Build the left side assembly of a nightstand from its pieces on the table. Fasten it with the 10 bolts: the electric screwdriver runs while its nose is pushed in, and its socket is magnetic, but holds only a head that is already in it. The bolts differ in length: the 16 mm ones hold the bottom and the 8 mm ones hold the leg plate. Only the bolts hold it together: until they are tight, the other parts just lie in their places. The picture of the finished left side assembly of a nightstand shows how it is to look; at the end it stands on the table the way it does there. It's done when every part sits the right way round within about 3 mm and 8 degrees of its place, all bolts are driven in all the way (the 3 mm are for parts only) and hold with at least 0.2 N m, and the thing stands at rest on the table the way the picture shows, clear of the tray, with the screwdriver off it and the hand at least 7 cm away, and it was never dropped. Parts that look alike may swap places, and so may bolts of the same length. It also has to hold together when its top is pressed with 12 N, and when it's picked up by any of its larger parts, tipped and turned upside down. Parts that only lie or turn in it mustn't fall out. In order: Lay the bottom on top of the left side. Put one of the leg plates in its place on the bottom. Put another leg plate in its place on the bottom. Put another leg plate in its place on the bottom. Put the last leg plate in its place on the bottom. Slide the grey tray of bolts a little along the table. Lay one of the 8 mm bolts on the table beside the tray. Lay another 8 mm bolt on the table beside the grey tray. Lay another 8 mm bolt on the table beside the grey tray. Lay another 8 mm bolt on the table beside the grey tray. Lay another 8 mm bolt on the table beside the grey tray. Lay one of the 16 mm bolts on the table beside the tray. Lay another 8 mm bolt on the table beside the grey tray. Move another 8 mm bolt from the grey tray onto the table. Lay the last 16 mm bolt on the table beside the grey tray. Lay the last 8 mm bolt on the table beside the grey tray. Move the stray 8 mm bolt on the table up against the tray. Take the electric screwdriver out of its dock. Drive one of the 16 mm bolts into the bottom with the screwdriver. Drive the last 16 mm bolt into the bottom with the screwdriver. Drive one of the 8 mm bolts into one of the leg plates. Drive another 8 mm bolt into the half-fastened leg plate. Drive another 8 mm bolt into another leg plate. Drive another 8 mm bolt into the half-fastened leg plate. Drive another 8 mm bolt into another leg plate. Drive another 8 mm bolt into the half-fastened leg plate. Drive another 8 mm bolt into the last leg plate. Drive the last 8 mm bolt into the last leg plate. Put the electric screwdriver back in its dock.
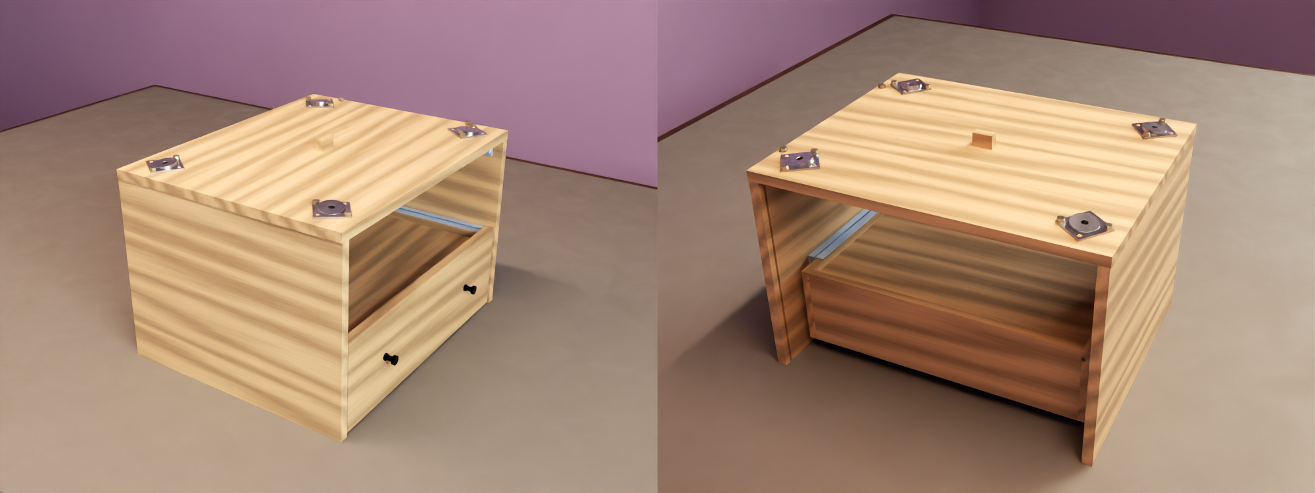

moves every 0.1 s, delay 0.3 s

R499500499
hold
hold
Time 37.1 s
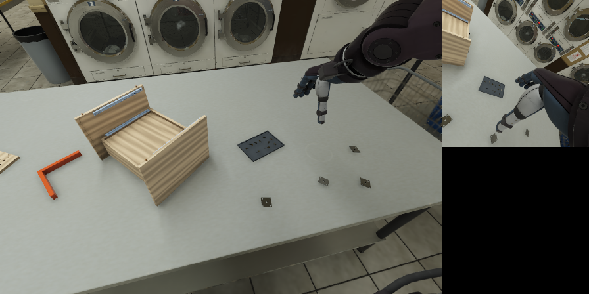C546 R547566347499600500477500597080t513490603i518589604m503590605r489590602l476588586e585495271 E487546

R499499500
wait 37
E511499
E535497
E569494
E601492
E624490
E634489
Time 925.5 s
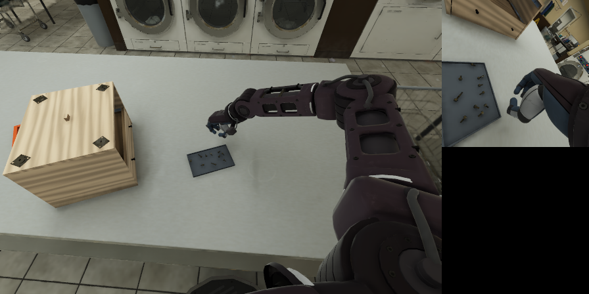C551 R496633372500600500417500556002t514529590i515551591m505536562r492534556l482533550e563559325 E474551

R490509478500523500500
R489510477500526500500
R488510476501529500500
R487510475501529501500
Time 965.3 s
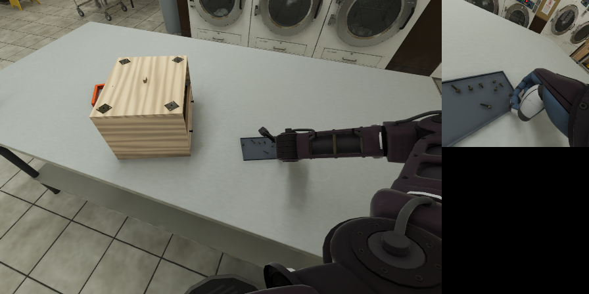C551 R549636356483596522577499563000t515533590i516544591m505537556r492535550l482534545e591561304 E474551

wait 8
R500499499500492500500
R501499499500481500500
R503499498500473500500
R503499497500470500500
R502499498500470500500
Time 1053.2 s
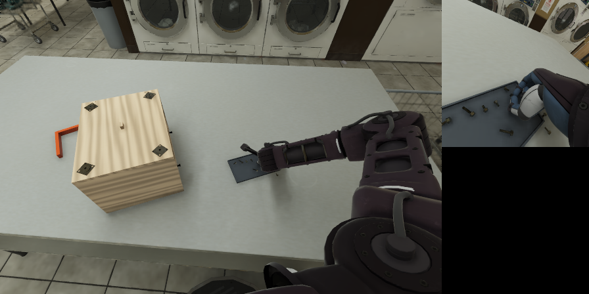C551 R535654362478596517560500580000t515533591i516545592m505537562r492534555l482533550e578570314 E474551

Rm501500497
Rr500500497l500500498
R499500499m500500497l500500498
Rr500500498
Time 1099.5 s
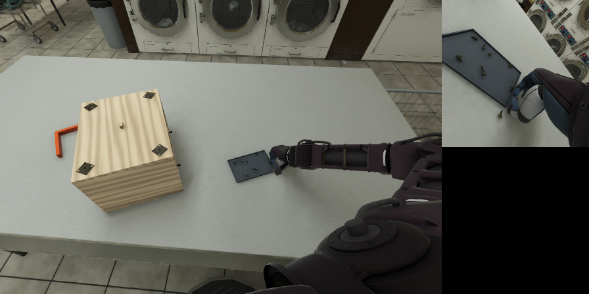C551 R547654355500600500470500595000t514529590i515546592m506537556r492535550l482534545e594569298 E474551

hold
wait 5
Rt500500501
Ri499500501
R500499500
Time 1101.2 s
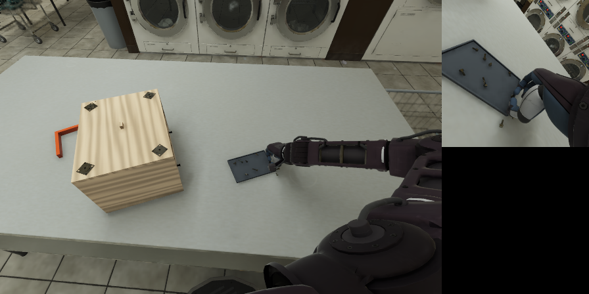C551 R541651356500600500473500596002t515528590i515550592m506536558r492535551l482534546e593568299 E474551

R458498503500505500500l500500501
R464500501500504500500i500501500r500500502l500500501
R475504500500503500500
R486507499l500500501
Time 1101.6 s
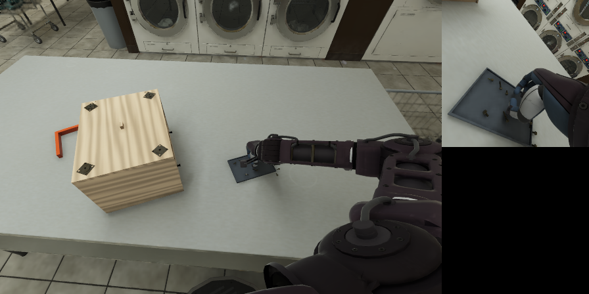C551 R523650357499600500481500598003t515528590i515551592m506536562r492535553l482532549e585577305 E474551

Rr500499501
R498501499
hold
hold
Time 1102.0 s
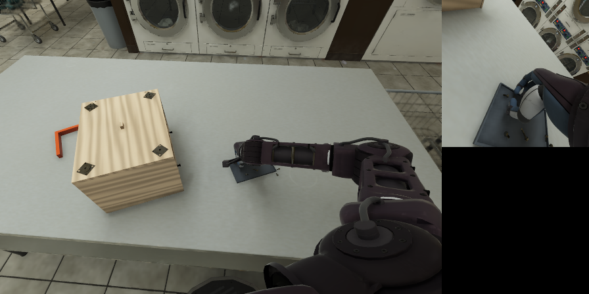C551 R514651357499600499484501599004t515527590i515552592m506537562r492534555l482533550e577583308 E474551

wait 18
R497501499
R495502498501500500500
R496503497
R498502496
R499501494
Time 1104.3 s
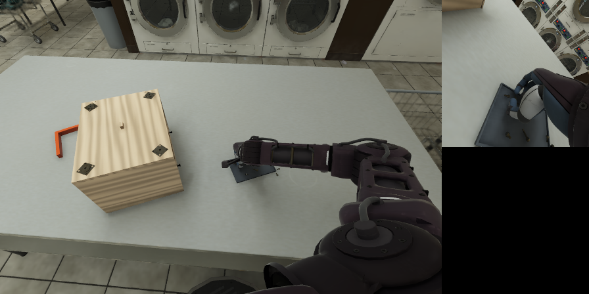C551 R513652357499600499484500599004t515527590i515552592m506537562r492534555l482533550e576584308 E474551

R500500493
R500499493
R500498494
R501496497
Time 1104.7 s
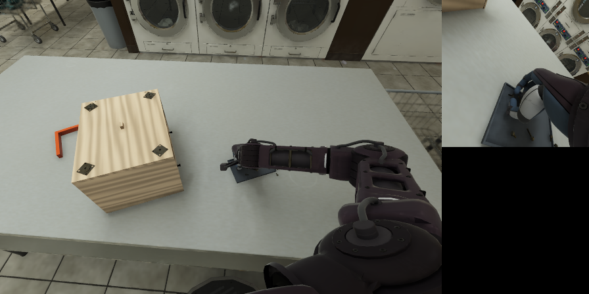C551 R513653356499600500484500599004t515527590i515552592m506537562r492534555l482533550e576585307 E474551

R503494500i500499499
R506493503t500503499i500496498r500500499l500500499
R508494504t501507497i501493497m500500497r500500498l500500498e506490502
R506496503t501510496i501491496r500500497l501500498
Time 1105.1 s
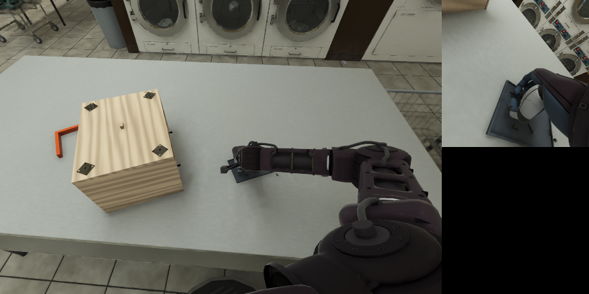C551 R513652354499600500484500599004t515527590i515552592m506537562r492534555l482533550e577585307 E474551

Rt499498501i499502501m500500501r500500501l500500501
Ri499505503m500500502
Rt499495502
Rt500498501m500500501
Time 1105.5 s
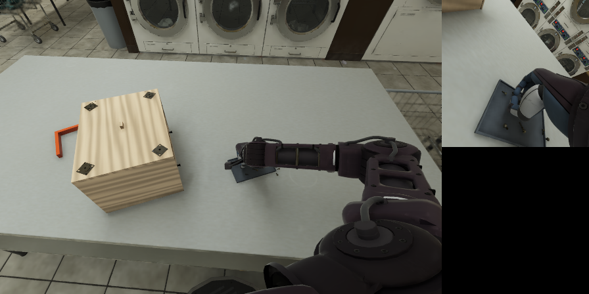C551 R516650355499600500484500599000t515533588i516545589m506537560r492534553l482533548e579581307 E474551

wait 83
R500500500500501500500
R497500500500507500500
R494500500500512500500
R493503500500510500500
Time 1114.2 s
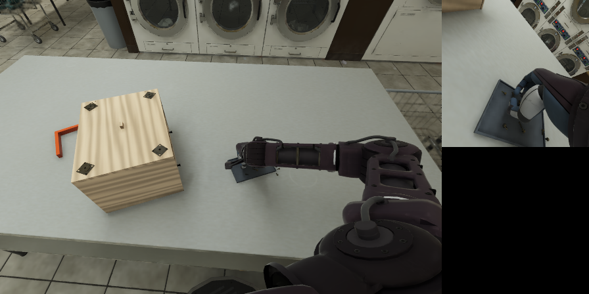C551 R516650355499600500484500599002t514528591i515550592m506537562r492534555l482533550e579581307 E474551

R495506499
R497505499
hold
hold
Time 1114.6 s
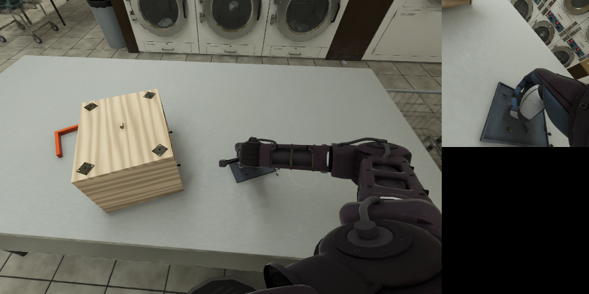C551 R514650356499600500496500600002t514528591i515550592m506537562r492534555l482533550e576584308 E474551

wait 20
R498500499500499499500
R496500500
R494500500500498500500
R494501500500497500500
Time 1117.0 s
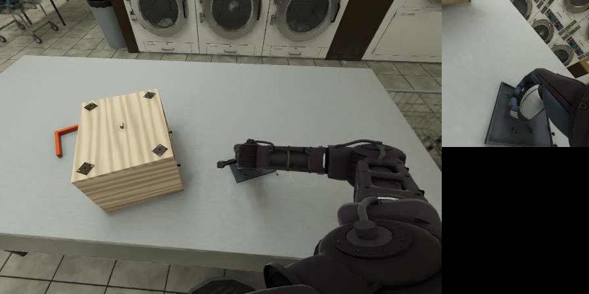C551 R514652355499600500497500600002t514528591i515550592m506537562r492534555l482533550e575585308 E474551

R496502499
R497502499
R498502499
R499503499
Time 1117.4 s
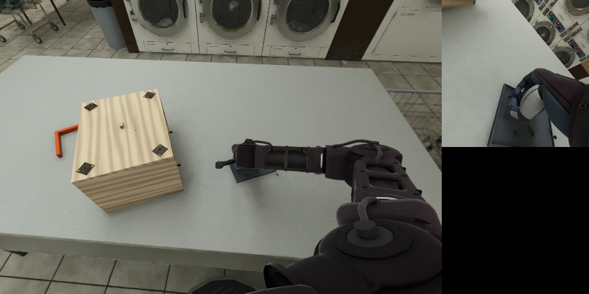C551 R512652356500600500494500600002t514528591i515550592m506537562r492534555l482533550e574586308 E474551

R500503499
R500503499
R500503499
R499500499
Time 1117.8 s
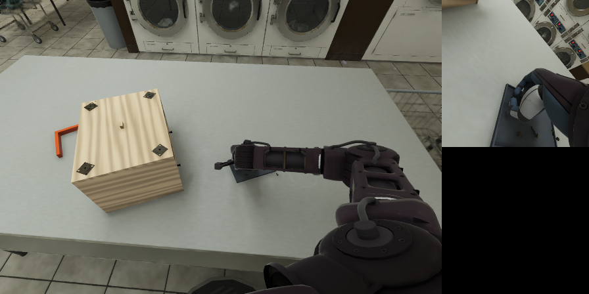C551 R511653355500600500493500600002t514528591i515550592m506537562r492534555l482533550e574586308 E474551

hold
hold
hold
hold
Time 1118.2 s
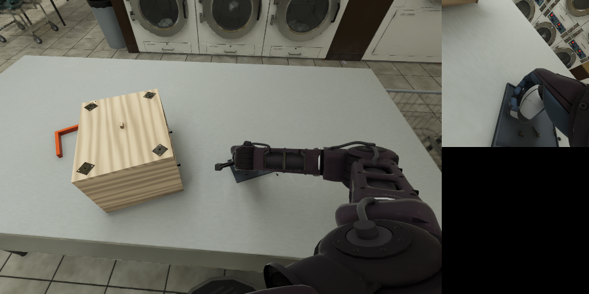C551 R511654355500600500493500600002t514528591i515550592m506537562r492534555l482533550e574587308 E474551

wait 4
R500500500
Rt500506500i501495500
hold
Ri500495500
Rt500504500i500495499
Rt500499500i500499500
Rt501502498i501497498m500500499r500500499l501500499
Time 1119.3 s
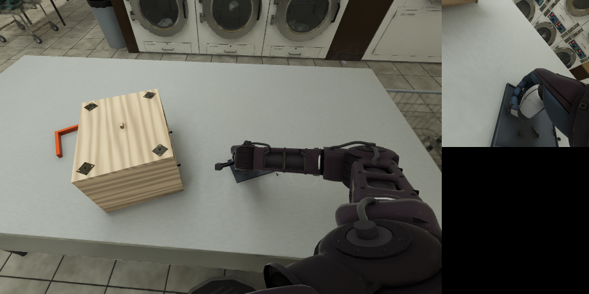C551 R511654356499600500493500600000t514533591i516547592m506537562r492534555l482533550e574587308 E474551

Rm500500497r500500497l501500498
Rt501504498i501496498
R499500500t500504498m500500497l500500498
Rm500500497r500500498l500500498
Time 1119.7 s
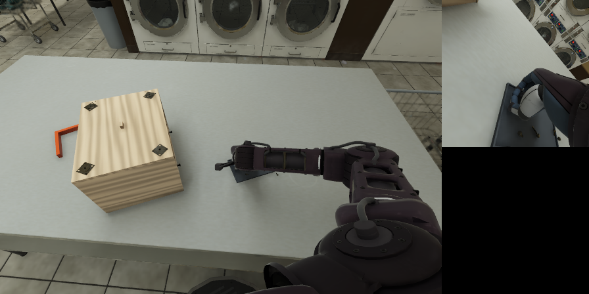C551 R511654356500600500493500600000t515534591i516545592m506537562r492534555l482533550e574587308 E474551

Rr500500498l500500498
Rm500500498
Ri500497498m500500498r500501498l500501499
Rl500501499e501518485
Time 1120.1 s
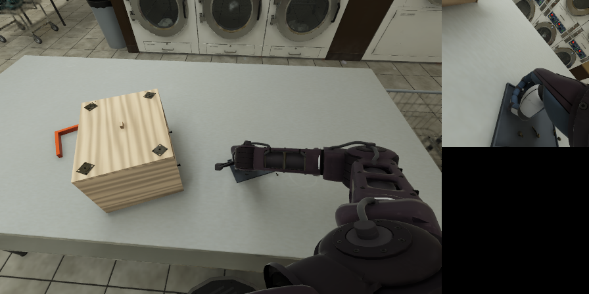C551 R511654356500600500493500600000t515533591i516544592m506537558r492534552l482533547e573587308 E474551

hold
R501499499r499501499l500501499
R500496500
R500494500
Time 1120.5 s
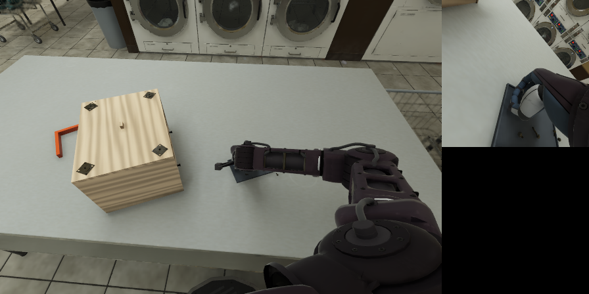C551 R511654356499600500493500600000t515534590i516544592m506537556r492534550l482534546e573590306 E474551

R501493499
R503493499
R506492500
R506494500
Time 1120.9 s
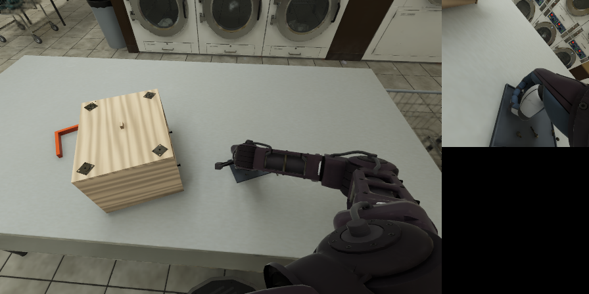C551 R511653356500600500493500600000t515534590i516544592m506537555r491535549l482535545e574591305 E474551

hold
hold
hold
hold
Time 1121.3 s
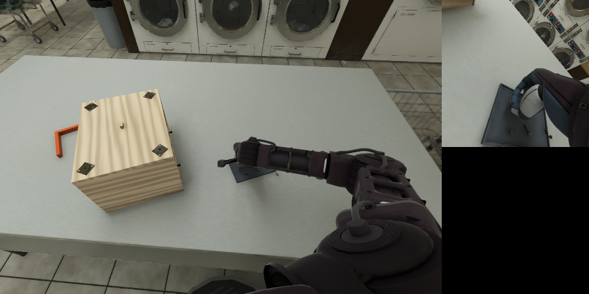C551 R514650356500600500493500600000t515534590i516544592m506537555r491535549l482535545e576589305 E474551

hold
hold
hold
hold
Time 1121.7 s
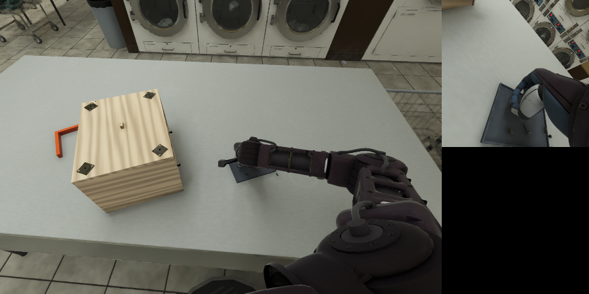C551 R514650356500600500493500600000t515534590i516544592m506537555r491535549l482535545e576589305 E474551

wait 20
R502499500500499500500
R512499501500497500500
R522498502500495500500
R527498503501494500500
R528499503501494500500
R527500503500494500500
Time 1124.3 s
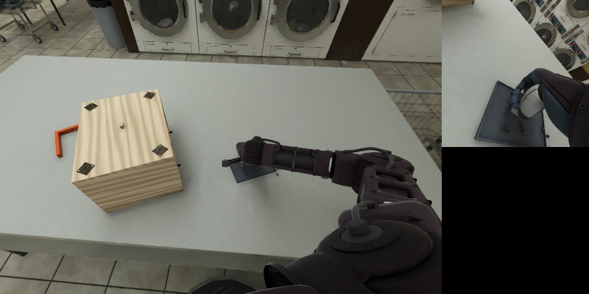C551 R517650356500600500490500600000t515534590i516544592m506537555r491535549l482535545e578587304 E474551

R527499504500495500500
R528500504500495500500
R528500504500494500500
R527500504500494500500
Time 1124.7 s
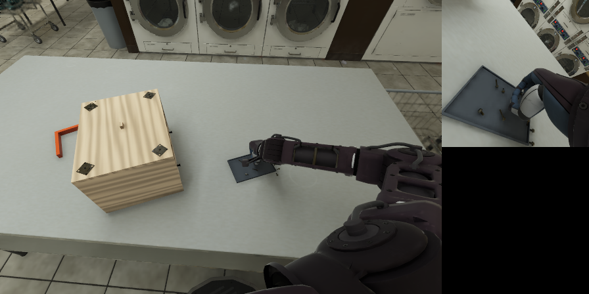C551 R529649358499600500481499598000t515534590i516544592m506537555r491535549l482535545e586580301 E474551

R526501504500495500500
R519503503500496500500
R511505502500497500500
R505507501
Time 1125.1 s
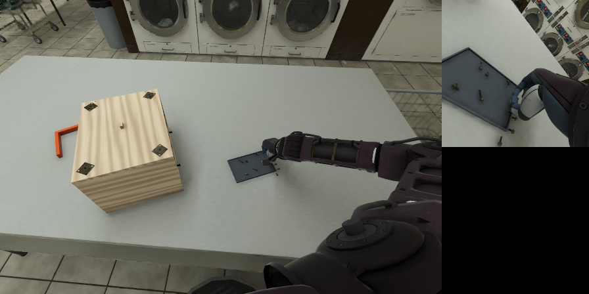C551 R541650360499600500473499596000t515534590i516544592m506537555r491535549l482535545e591573299 E474551

R501509500
R499508499
R499506499
R499503499
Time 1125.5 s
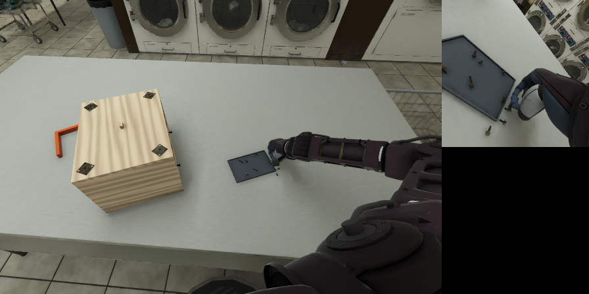C551 R545652361499600500470500595000t515534590i516544592m506537555r491535549l482535545e593571298 E474551

R499501499
hold
hold
hold
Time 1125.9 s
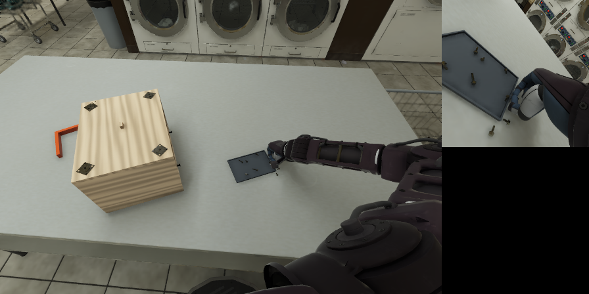C551 R545655360499600500470499595000t515534590i516544592m506537555r491535549l482535545e592573298 E474551

hold
Rt500502499i500498499
Rt501500500i500499500
Rt500498500i500502500
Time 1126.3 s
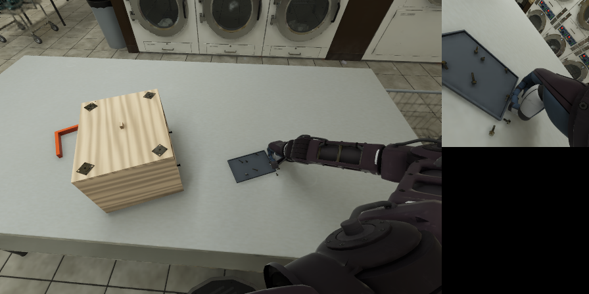C551 R545655360499600500470500595000t515534590i516544592m506537555r491535549l482535545e592573298 E474551

Rt500497500i500503500
hold
hold
Ri500501500m500500501r500500501l500500501
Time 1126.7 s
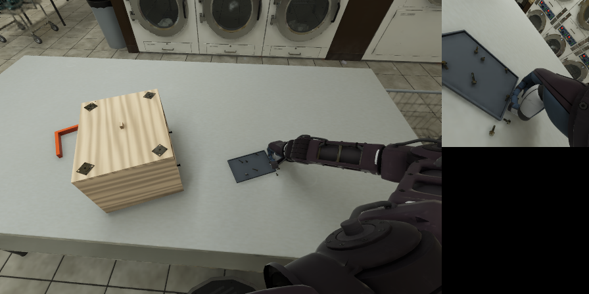C551 R545655360499600500470500595000t515533590i516545592m506537555r491535549l482535545e592573298 E474551

Rm500500504r500499503l500499502
Rm500500505r500499504l500499503
Rm500500505r500499504
Rr500500503
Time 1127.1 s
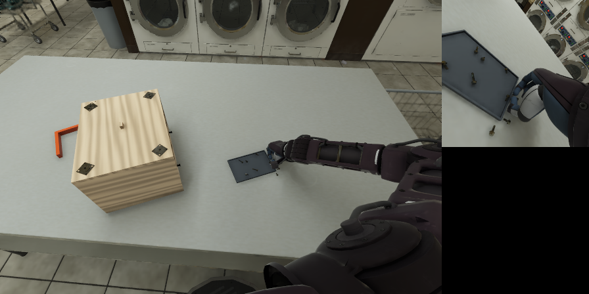C551 R545655360499600500470500595000t515531590i516548592m506537556r491535550l482534545e592573298 E474551

Rl500500501
Rr500500501l500500501
Rr500500501
Rl501500501
hold
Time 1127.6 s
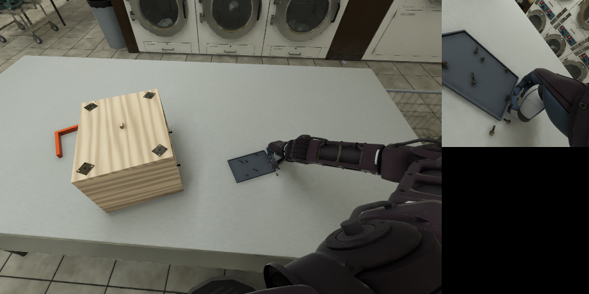C551 R545655360499600500470500595000t515531590i516548592m506536562r491534555l481534548e592573298 E474551

hold
hold
Rl500499501
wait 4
Rt500499500i500501500
R499496500
R499492499t500498500i499502500
R497490498500495500500
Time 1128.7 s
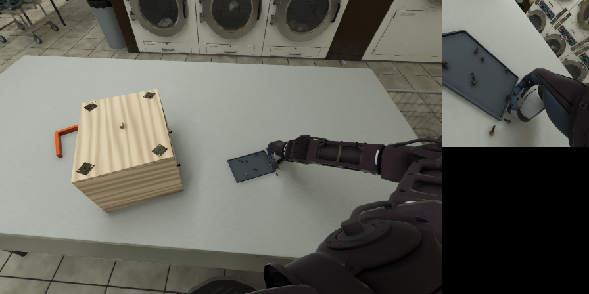C551 R545655360499600500470500595000t515531590i516548592m506536562r491534555l482533550e592573298 E474551

R493491498500488500500t500498500i499502500
R490494496500480500500
R487497494500474500500t500498500i500502500
R487498493500472500500t500499500
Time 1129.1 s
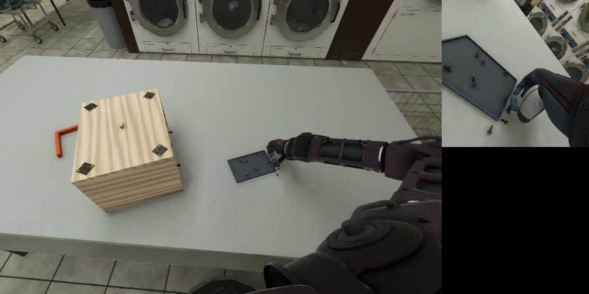C551 R544652360499600500465500594002t515529590i515550592m506537562r491534555l482533550e593571298 E474551

R487498494500472500500
R487498494500472500500
R485499493500471500500
R484498492500470500500
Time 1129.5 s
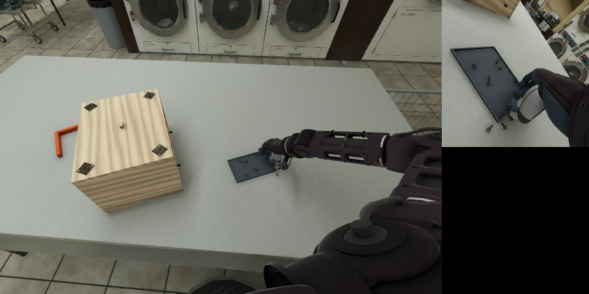C551 R540651357499600500434500575004t514527590i515552592m506537562r491534555l482533550e592568300 E474551

R484498491500470500500
R485498492500470500500
R485499492500470500500
R485500492500470500500
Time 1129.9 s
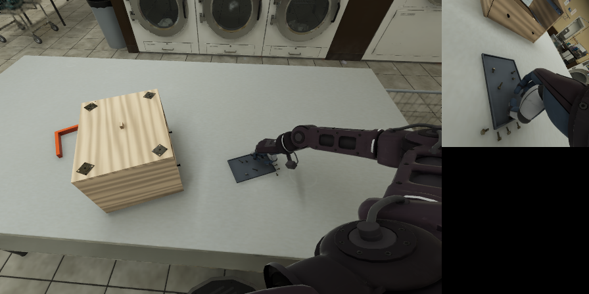C551 R534650355500600499409500542004t514527590i515552592m506537562r491534555l482533550e590569303 E474551

R485500492500470500500e483509512
R486499493500471500500
R487498493500471500500
R487499493500471500500
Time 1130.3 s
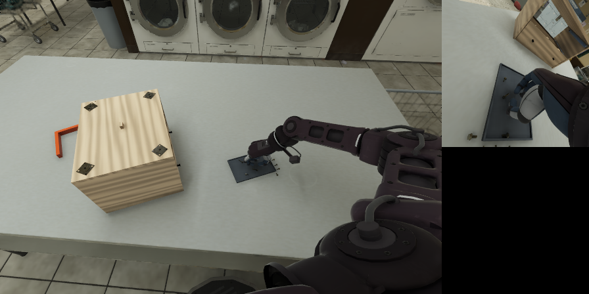C551 R529650351500600500400500499004t514527590i515552592m506537562r491534555l482533550e585574306 E474551

R487500493500471499500
R486500493500471499500
R486499493500471499500e476503515
R489501494500477500500
